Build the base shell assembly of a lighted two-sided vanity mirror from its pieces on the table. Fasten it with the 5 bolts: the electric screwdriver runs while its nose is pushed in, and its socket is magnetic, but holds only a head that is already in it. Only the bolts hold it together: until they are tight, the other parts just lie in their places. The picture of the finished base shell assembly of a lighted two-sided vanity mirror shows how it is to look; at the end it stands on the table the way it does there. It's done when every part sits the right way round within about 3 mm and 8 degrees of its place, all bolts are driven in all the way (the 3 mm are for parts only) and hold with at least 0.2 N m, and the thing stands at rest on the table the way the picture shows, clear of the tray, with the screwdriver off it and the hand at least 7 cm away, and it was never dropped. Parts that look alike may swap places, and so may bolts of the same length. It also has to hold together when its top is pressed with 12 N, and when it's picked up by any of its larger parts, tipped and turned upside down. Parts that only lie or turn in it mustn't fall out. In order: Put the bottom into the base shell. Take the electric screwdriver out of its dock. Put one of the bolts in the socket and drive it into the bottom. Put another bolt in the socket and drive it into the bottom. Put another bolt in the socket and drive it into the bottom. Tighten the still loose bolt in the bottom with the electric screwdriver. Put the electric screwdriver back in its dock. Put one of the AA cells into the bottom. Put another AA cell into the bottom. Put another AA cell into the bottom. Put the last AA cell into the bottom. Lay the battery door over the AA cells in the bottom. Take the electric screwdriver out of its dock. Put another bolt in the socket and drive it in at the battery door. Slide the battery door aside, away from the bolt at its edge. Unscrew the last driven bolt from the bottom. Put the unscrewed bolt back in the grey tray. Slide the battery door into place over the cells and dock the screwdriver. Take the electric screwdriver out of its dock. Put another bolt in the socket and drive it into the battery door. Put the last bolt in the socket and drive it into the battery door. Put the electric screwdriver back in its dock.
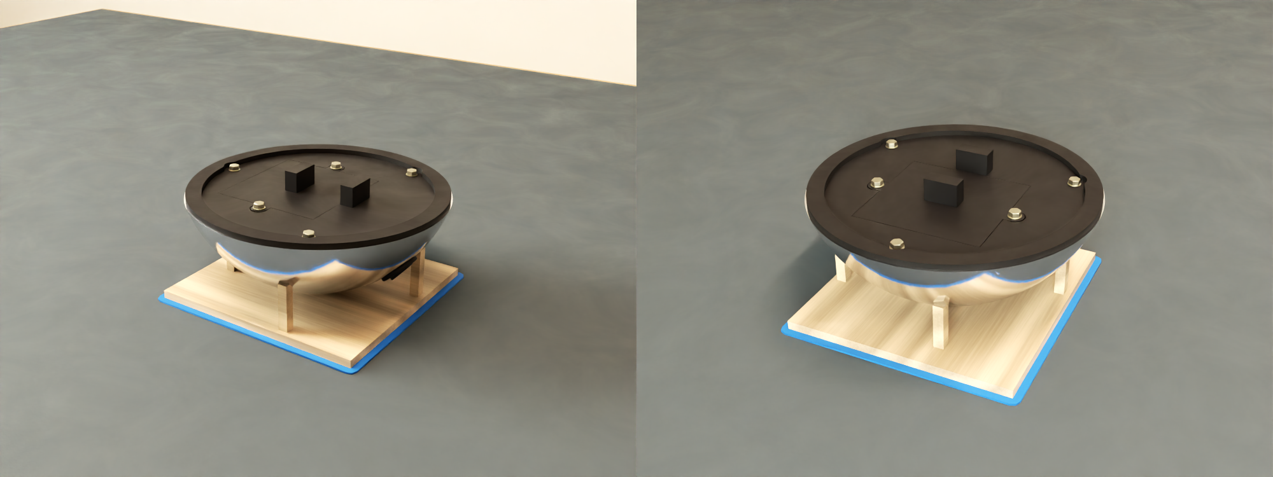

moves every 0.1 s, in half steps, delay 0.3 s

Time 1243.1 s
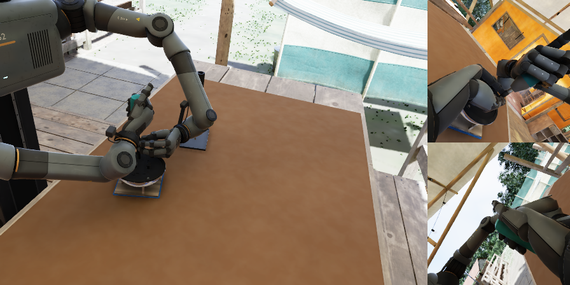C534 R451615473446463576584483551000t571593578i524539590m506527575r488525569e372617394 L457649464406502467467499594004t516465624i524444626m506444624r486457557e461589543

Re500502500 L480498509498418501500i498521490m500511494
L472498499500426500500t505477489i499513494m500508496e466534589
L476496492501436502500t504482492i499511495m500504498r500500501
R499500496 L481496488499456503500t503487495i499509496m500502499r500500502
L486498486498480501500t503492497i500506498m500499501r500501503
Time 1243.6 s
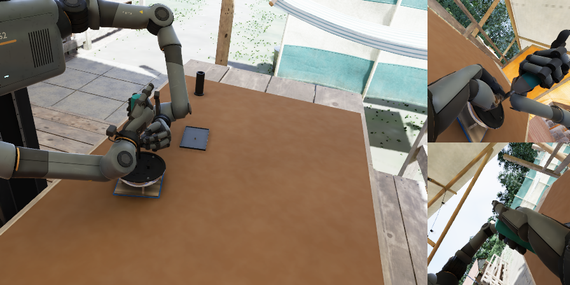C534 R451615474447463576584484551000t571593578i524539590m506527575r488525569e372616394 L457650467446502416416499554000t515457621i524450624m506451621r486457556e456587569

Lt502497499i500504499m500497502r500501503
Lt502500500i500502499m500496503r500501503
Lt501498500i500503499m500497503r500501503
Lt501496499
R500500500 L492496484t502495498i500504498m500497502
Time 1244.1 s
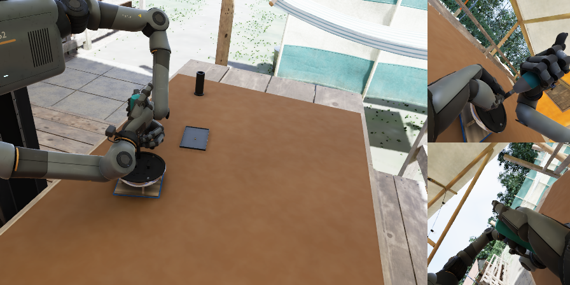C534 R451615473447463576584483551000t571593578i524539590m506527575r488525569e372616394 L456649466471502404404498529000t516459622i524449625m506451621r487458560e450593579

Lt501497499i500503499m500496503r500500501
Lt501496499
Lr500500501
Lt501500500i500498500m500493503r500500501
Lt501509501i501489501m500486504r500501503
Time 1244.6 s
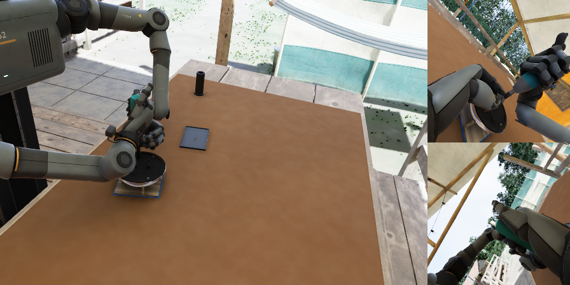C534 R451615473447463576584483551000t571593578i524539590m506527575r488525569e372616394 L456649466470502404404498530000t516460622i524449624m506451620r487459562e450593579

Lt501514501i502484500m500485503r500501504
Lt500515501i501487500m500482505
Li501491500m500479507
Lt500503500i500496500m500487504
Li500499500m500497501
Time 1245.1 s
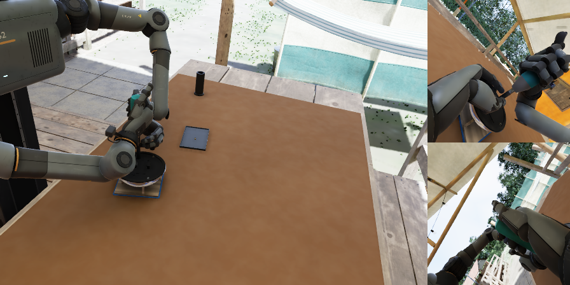C534 R451615473447463576584483551000t571593578i524539590m506527575r488525569e372616394 L455649465470502405405498530016t517471623i525435625m506441621r487460566e451593579

R501500502 L501500504500498500500m500502499
Lm500503499
hold
Lm500501500
hold
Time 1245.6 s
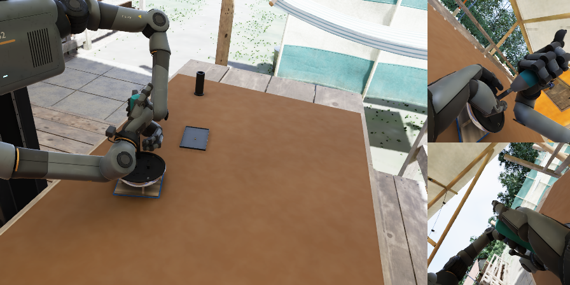C534 R451615473446463576584483551000t571593578i524539590m506527575r488525569e372617395 L454649465470502405405498530027t517475623i525432625m506430625r487460567e451594578

hold
R499498498 L499500498
hold
hold
hold
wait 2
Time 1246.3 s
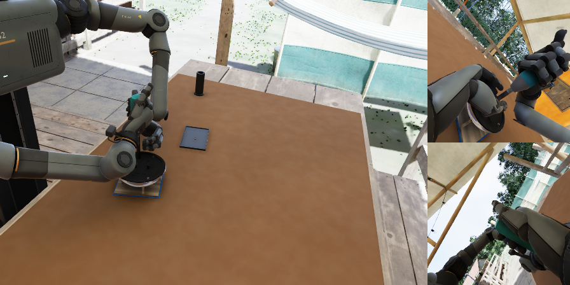C534 R451615473446463576584483551000t571593578i524539590m506527575r488525569e372616395 L455649464471502404404498529026t517474623i525432625m506432624r487460567e451594578

hold
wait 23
Lt500501500i500499500m500499500
L503500508t500504500i500496500m500496500
L507500521t500501500i500499500m500499500
L512498538t500504500i500496500m500496500
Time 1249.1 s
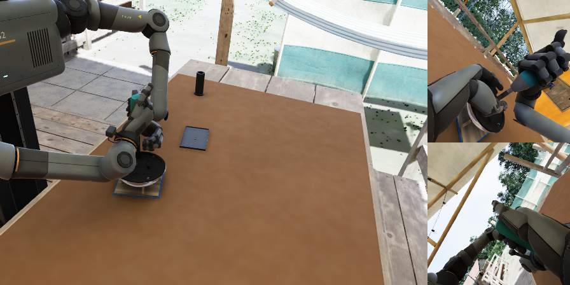C534 R451615473446463576584483551000t571593578i524539590m506527575r488525569e372616395 L455649464471502404404498529026t517475623i525432625m506432624r487460567e451594578

L516494552t500501500i500499500m500499500
L521494558t500505500i500495500m500496500
L521494558m500497500
L514494544
L505498520
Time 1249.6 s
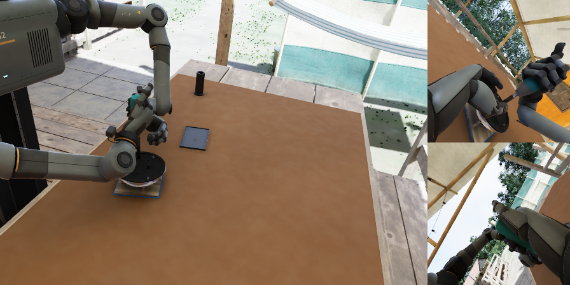C534 R451615473446463576584483551000t571593578i524539590m506527575r488525569e372616395 L458648475471502404404498529034t517479623i526428625m506428624r487460567e448589584

hold
L499500498
hold
hold
Lt501500500
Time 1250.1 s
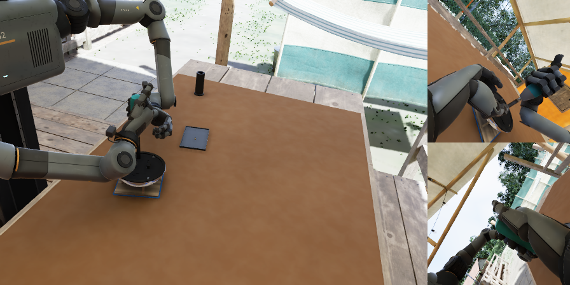C534 R451615473446463576584483551000t571593578i524539590m506527575r488525569e372616395 L460648481471502404404498529040t517482623i526425625m506425624r487460567e446586587

Lt516493501i500499498m500499499r500500501
Lt540474493i500497491m500496496r500498509
Lt551453478i501499485m500493492r499487525
Lt536439462i501494485m500496490r498471533
Lt509446462m500493494r497466527
Lt496468477i501495495m500495495r498477513
Lt495488492i500499497m500496497r499488505
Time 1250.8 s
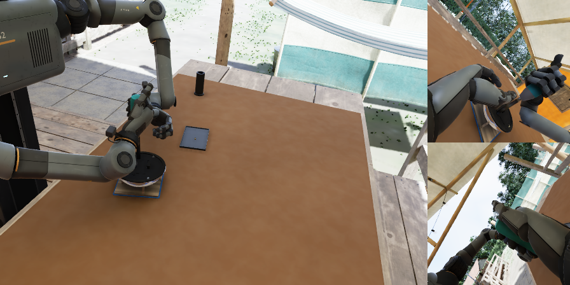C534 R451615473446463576584483551000t571593578i524539590m506527575r488525569e372616395 L460648481471502404404498529020t556459618i526424616m506422620r487458578e446586587

Lt497495497i500500498r499494502
hold
Lr500497500
hold
hold
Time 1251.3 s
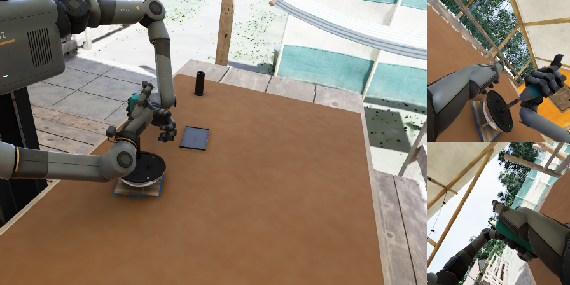C534 R451615473446463576584483551000t571593578i524539590m506527575r488525569e372616395 L460648481471502404404498529000t569407581i527419605m506415611r484424606e446586587

hold
Li499511494m500513493r501512493
Li499513493m500514492r501514493
Li499512493m500514492r501513492
Li499511491m500512491r501511491
Li499509491m500511490r501509490
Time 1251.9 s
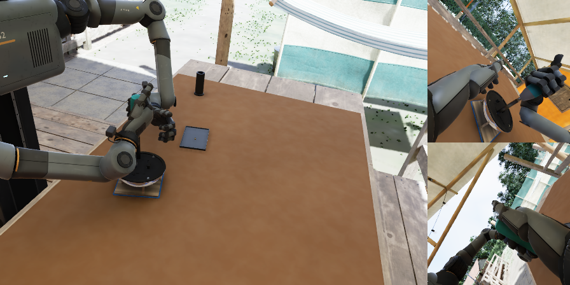C534 R451615473446463576584483551000t571593578i524539590m506527575r488525569e372616395 L460648481471502404404498529000t567405580i527428600m506426606r485431600e446586587

Li500508490m500509489r501508490
Li500506490m500507489r500507489
Li500506490m500507489r500506489
Li500506490m500507488r500506489
Li500506489m500507488r500506488
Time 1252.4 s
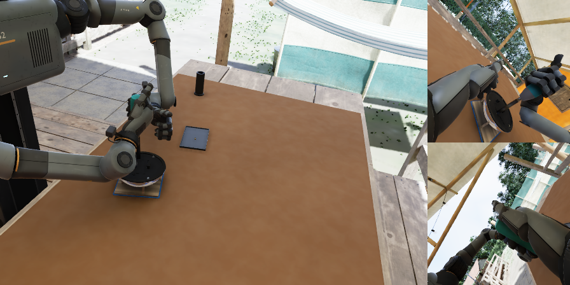C534 R451615473446463576584483551000t571593578i524539590m506527575r488525569e372616395 L460648481471502404404498529000t567405580i526441587m506440592r486444587e446586587

Li500506489m500506488r500506488
Li500500501m500500501r500500501
Lt498499499i500499500m500499500r500499500
Lt497499499i500500499m500500499r500500499
Lt496498499i500500498m500500498r500500499
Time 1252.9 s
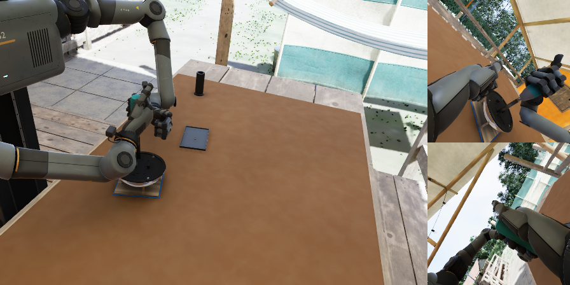C534 R451615473446463576584483551000t571593578i524539590m506527575r488525569e372616395 L460648481471502404404498529000t567405580i525451571m506451574r486454569e446586587

Lt495498499i500500498m500500498r500500498
Lt495498499i500500498m500500498r500500498
Lt495498499i500500497m500500497
Li500500497m500500497r500500497
Lt498499500i500500497m500500497r500500497
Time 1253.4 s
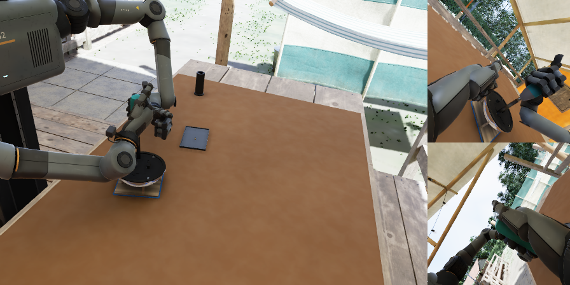C534 R451615473446463576584483551000t571593578i524539590m506527575r488525569e372616395 L460648481471502404404498529000t562403578i525449571m506450574r486452569e446586587

Lt498499500i500500497m500500497
Li500500497m500500497r500500497
Li500500497m500500497
Li500500497m500500497r500500497
Lm500500497
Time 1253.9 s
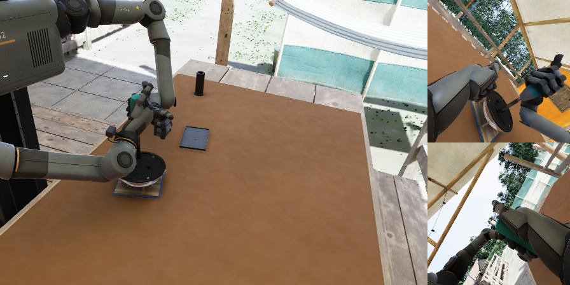C534 R451615473446463576584483551000t571593578i524539590m506527575r488525569e372616395 L460648481471502404404498529000t557401578i525449566m506450569r486453565e446586587

Li500500497m500500497r500500498
Lm500500497r500500498
Li500500497m500500497r500500498
Lm500500497r500500498
Li500499497m500499497r500500498
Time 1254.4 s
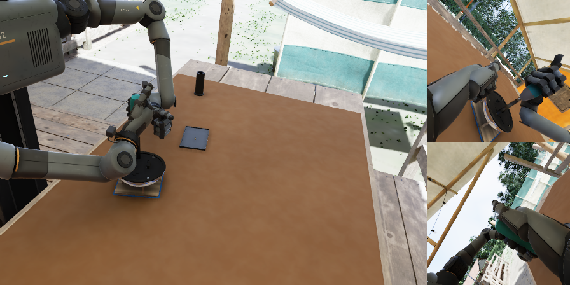C534 R451615473446463576584483551000t571593578i524539590m506527575r488525569e372616395 L460648481471502404404498529000t557401578i525450563m506450565r486453561e446586587

Li500499497m500499497r500500498
Lm500499497r500499497
Li500499497m500499497r500499498
Li500499497m500499497r500499497
Li500499497m500499497
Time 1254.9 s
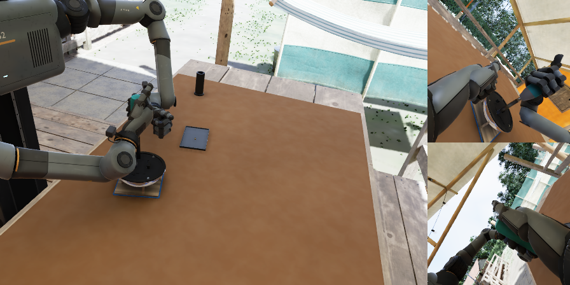C534 R451615473446463576584483551000t571593578i524539590m506527575r488525569e372616395 L460648481471502404404498529000t557401578i525452560m506452562r486454559e446586587

Li500499497m500499497r500499497
Li500499497m500499497r500499497
Lm500499497r500499497
Lm500499497r500499497
Lm500499497r500499497
Lm500499497
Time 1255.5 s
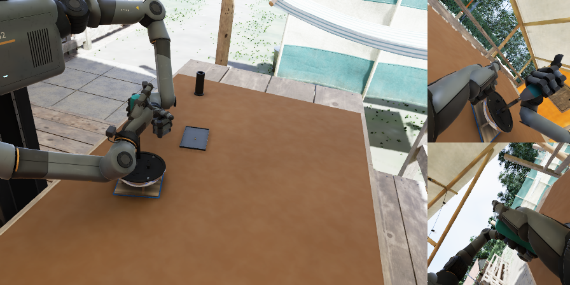C534 R451615473446463576584483551000t571593578i524539590m506527575r488525569e372616395 L460648481471502404404498529000t557401578i525454557m506454559r486455556e446586587

Lm500499497r500499497
Lm500499497
Lm500499497
Lm500499497r500499497
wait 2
Lr500499497
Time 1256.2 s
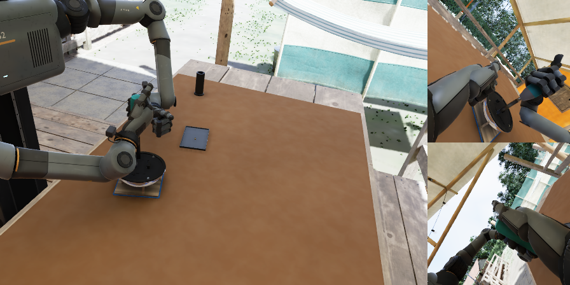C534 R451615473446463576584483551000t571593578i524539590m506527575r488525569e372616395 L460648481471502404404498529000t557401578i525454557m506455555r486456553e446586587

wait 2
Lr500499498
Lr500499498
Lr500499498
Lr500499498
Lr500499498
Lr500498498
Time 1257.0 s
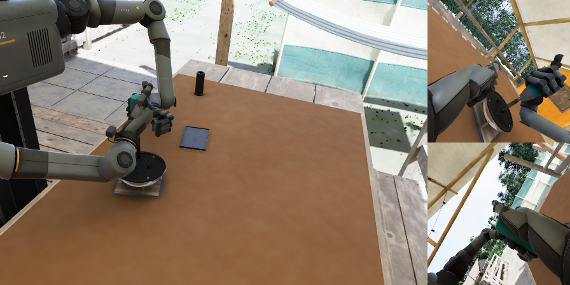C534 R451615473446463576584483551000t571593578i524539590m506527575r488525569e372616395 L460648481471502404404498529000t557401578i525454557m506456554r486458549e446586587

hold
hold
hold
hold
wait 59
L502500495500508500500t501500500i500499498m500499498r500499499
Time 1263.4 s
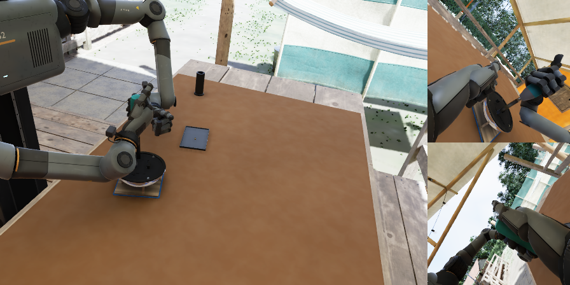C534 R451615473446463576584483551000t571593578i524539590m506527575r488525569e372616395 L460648481471502404404498529000t557401578i525454557m506456554r486458548e446586587

R500500500 L505500483497522499500t503501500i500499504m500499506r500500508
L508500476497530499500t506503501i500495514m500495521r500497521
L512500474500534500500t506503501i500494520m500490524r500493526
L512502479502534499500t507503502i500494516m500492519r500491522e526488455
L510502481502534499500t505502501i500493512m500493513r499490515
R500502500 L508502482502534499500i500496506m500496508r500495507
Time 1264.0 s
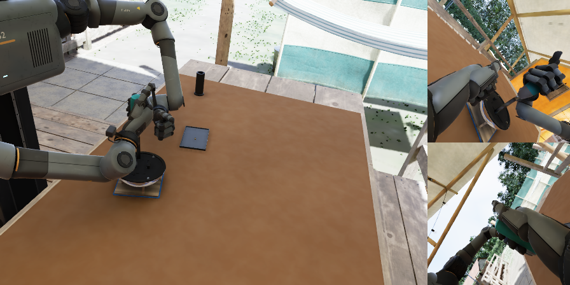C534 R451615473446463576584483551000t571593578i524539590m506527575r488525569e372616395 L461648477452501412412499548000t562403578i525451569m506452572r487457566e450586581

L506502481502534499500i500495509m500493512r500495509
L504502482500532500500i500496508m500494509r500496508
L504502482500532500500i500494508m500493509r500494508
L502500482500534500500i500494507m500494507r500494508
L500500481500534500500i500496505m500495506
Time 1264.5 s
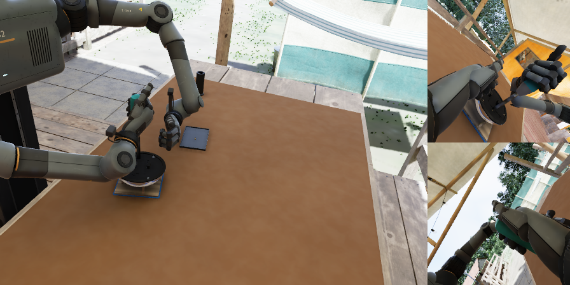C534 R451615473446463576584483552000t571593578i524539590m506527575r488525569e372616395 L463648474429501429429499571000t566405579i525444584m506443589r486447584e456585570

L498500482500532500500
L498502484500532500500
L499502485500534500500
L497502486500534500500e502512429
L496500489500526500500
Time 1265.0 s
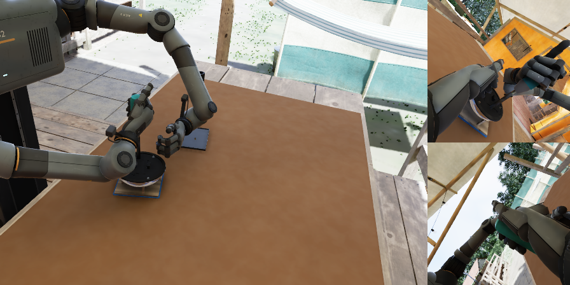C534 R451615473446463576584483552000t571593578i524539590m506527575r488525569e372616395 L463649471411501454454499589000t567405579i526437593m506435599r486440593e459588555

L497500492500514500500
hold
hold
L501500502
hold
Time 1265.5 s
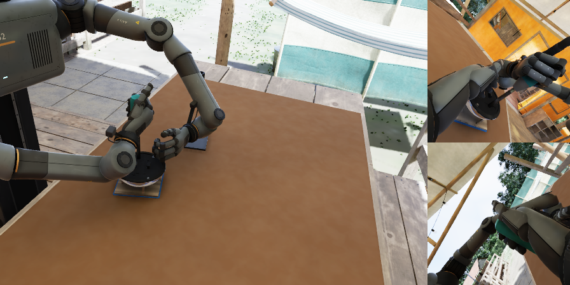C534 R451615473446463576584483552000t571593578i524539590m506527575r488525569e372617394 L462649469403501475475499597000t567405579i526437593m506435599r486440593e460592541

hold
L497500499
L486500497
L472500493
L465500491
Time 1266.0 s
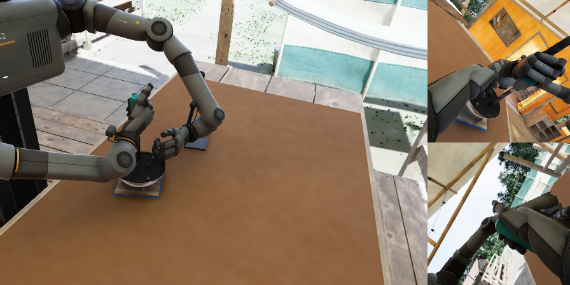C534 R451615473446463576584483552000t571593578i524539590m506527575r488525569e372617394 L462649469403501475475499597000t567405579i526437593m506435599r486440593e460592541

L463500492501498497500
L463500492
L466500495
L480500497
hold
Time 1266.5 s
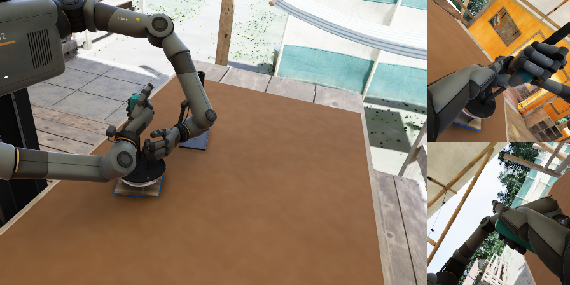C534 R451615473446463576584483552000t571593578i524539590m506527575r488525569e372617394 L454649467403502474474499597000t567405579i526437593m506435599r486440593e461589543

hold
R499500498 Lm500501503
hold
Lm500501504
L487500500
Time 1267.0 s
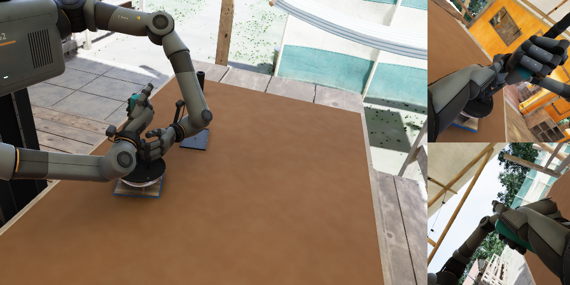C534 R451615473446463576584483551000t571593578i524539590m506527575r488525569e372617394 L452649466404503473473499596000t567405579i526437593m506435597r486440593e461587544

L480500499e500496494
R498498501 L498500501500500500500m500500505
R498498501499500498500 L499500503501502502500
Lm500500504
hold
Lm500500502
hold
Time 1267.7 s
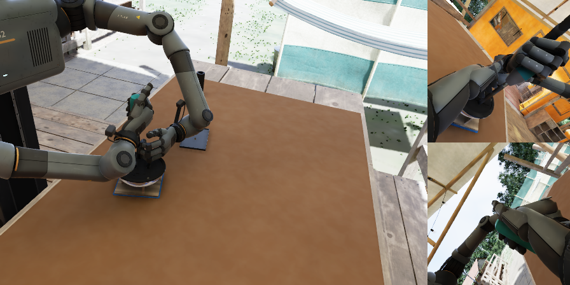C534 R451615473446464576584483551000t571593578i524539590m506527575r488525569e372616395 L452649466404503473473499596000t567405579i526437593m506435600r486440593e461587544

hold
Lm500500501
hold
Lm500501501
Lm500501501
hold
hold
hold
Lm500501500
hold
L494500502
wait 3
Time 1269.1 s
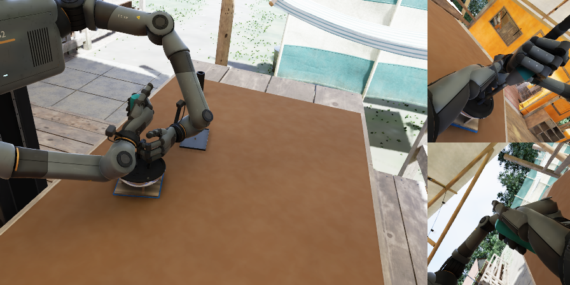C534 R451615473446463576584483551000t571593578i524539590m506527575r488525569e372616395 L452649466404502473473498596000t567405579i526437593m506435599r486440593e461587543

hold
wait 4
Lm500502501
hold
hold
hold
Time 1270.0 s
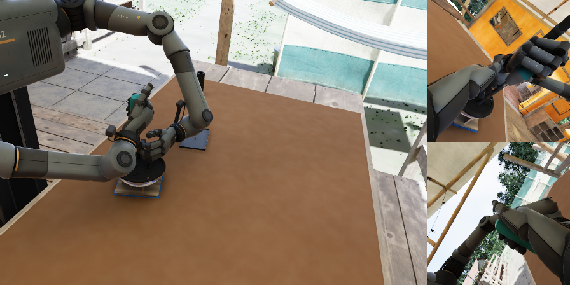C534 R451615473446463576584483551000t571593578i524539590m506527575r488525569e372616395 L452649466404502474474499596000t567405579i526437593m506435599r486440593e461587543

hold
hold
Lm500501501
hold
hold
hold
hold
Lm500500501
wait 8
Li500495504m500496505r500495504
L500500500498502501500i501492507m500491509r499492507
L504500499i500496503m500493507r500496504
L508500497499504503500i501487507m500482509r499488506
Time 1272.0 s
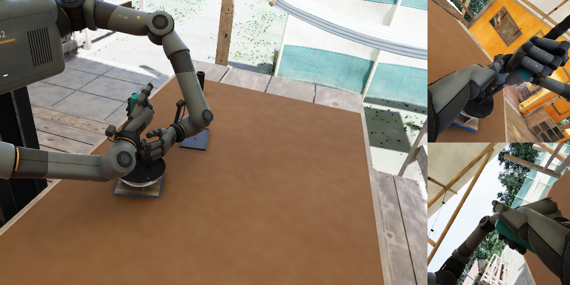C534 R451615473446463576584483551000t571593578i524539590m506527575r488525569e372616395 L452649466404502474473499596000t567405579i526437593m506435599r486440593e461587544

L511500496i501488506m500485506r499488505
Lm500490503r499489505
L502500499r500495503
hold
hold
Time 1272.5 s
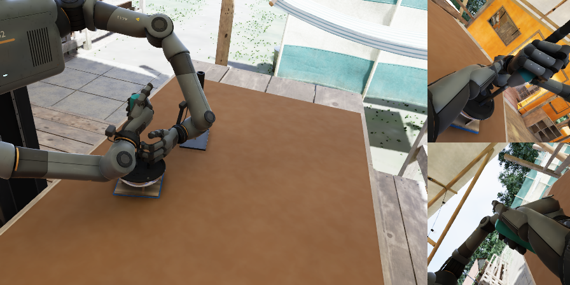C534 R451615473446463576584483551000t571593578i524539590m506527575r488525569e372616395 L454649466403501475475499597000t567405579i527423603m506417611r485426603e460589542

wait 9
L498500501
L493500498
L490500497
L489498498
L489498500
L489500500502498499500
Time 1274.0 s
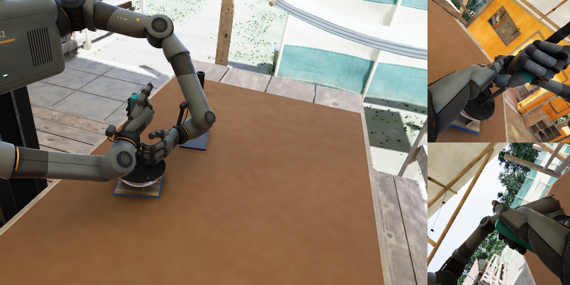C534 R451615473446463576584483551000t571593578i524539590m506527575r488525569e372616395 L453649466403501475475499597000t567405579i527419605m506415611r484421606e460589542

L490500497
L490500497
L490500497
L491500499
L492498501
